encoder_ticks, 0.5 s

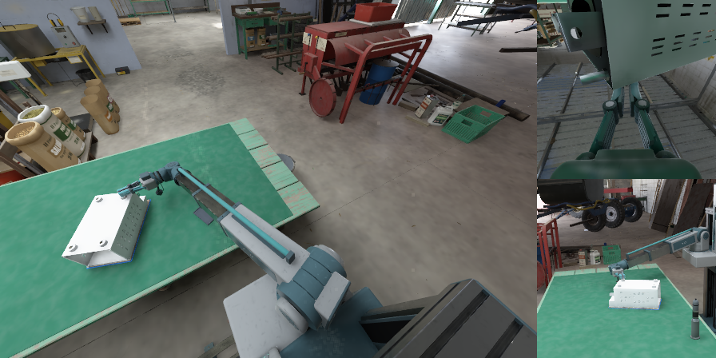R joints -19 78 169 169 95 -82 77, 745 482 162, -19 98 5, -98 -19 -2, 6. Torso joints 580. Base. Head -28 50. Camera 23 133 806, 57 -31 -76, -47 -88 0
1828,2941,169,169,3124,1113,2924,6,580,0,0,2048,1727,2612

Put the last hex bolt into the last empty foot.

1828,2938,170,169,3125,1113,2921,21,580,0,0,2048,1727,2612
